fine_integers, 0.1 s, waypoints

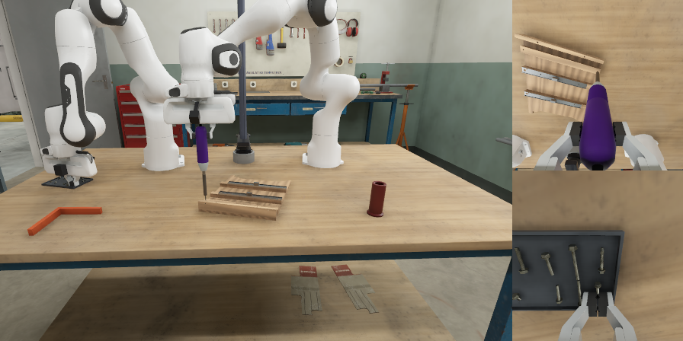R 284 -632 775, 2 0 -100, 29 96 1, 2. L 472 -122 993, 0 0 -100, 0 -100 0, 34. Camera 1343 5 1186, -94 4 -33, 4 100 0
28351,-63208,77532,4552,30907,42,158,47208,-12182,99272,-31372,-11,-61,3372

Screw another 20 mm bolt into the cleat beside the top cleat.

28326,-63222,77948,4559,30911,-24,0,47216,-12207,99171,-31514,28,-13,8
